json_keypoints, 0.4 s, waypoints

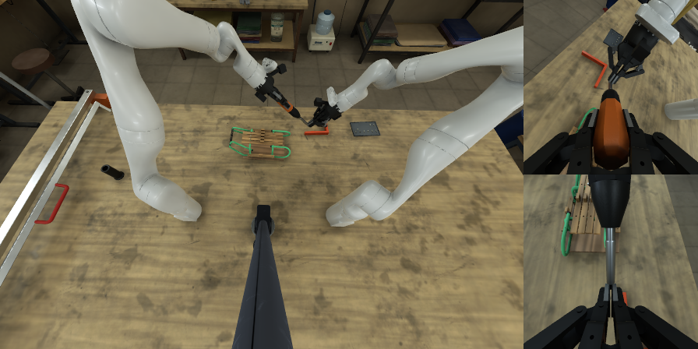R 478 -223 133, 0 57 -82, 100 0 0, 2. L 478 -71 251, -2 -70 -72, -84 -38 39, 33. Camera -101 2 803, 41 1 -91, 3 -100 0
{"right": {"points": [477.7, -291.2, 231.6, 466.8, -222.7, 133.1, 488.6, -222.8, 133.0]}, "left": {"points": [481.4, 13.0, 337.3, 456.3, -80.5, 261.6, 500.7, -60.6, 240.8]}}

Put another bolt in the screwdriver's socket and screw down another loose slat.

{"right": {"points": [478.4, -292.0, 230.8, 460.0, -222.8, 132.8, 496.8, -222.9, 132.7]}, "left": {"points": [481.4, 13.0, 338.1, 461.2, -78.5, 260.2, 496.9, -62.6, 243.8]}}
